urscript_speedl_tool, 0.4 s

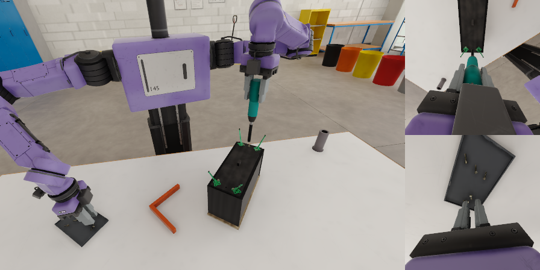R -380 534 338, 12 99 2, -12 0 99, 15. L 154 227 540, 0 100 0, -78 0 63, 36. Base. Camera 1334, -2 56 83, 100 4 0

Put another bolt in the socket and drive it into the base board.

speedl(in_tool([0.047, -0.003, 0.041, 0.00, 0.22, 0.06]), a=5) # right
rq_move(221) # right
speedl(in_tool([0.000, 0.000, 0.000, 0.00, 0.00, 0.00]), a=5) # left
rq_move(254) # left
set_base([0.000, 0.000, 0.000])
